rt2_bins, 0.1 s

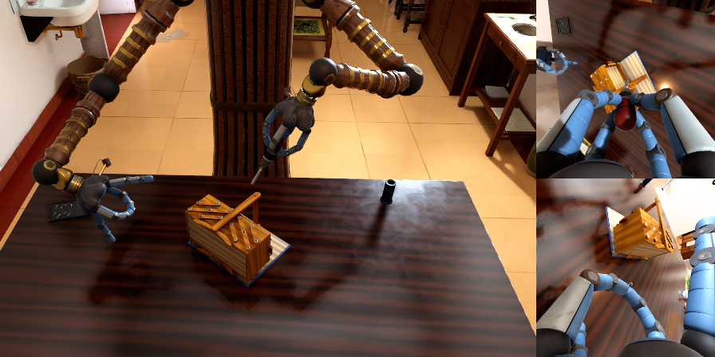R 691 -365 925, 5 83 -55, 98 6 19, 0, tips 0 -7 163, 140 0 163, 0 7 163, -138 0 164. L 572 94 1106, 11 -47 -88, -87 39 -31, 28, tips 0 23 178, 23 -1 178, 0 -25 178, -25 0 178. Base. Camera 1720 49 1982, -75 2 -66, 1 100 2

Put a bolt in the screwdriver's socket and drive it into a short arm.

0 129 131 126 130 128 128 255 128 128 128 128 128 128 128 128 128 128 128 128 133 110 127 124 123 123 238 128 128 128 128 128 128 128 128 128 128 128 128 128 128 128
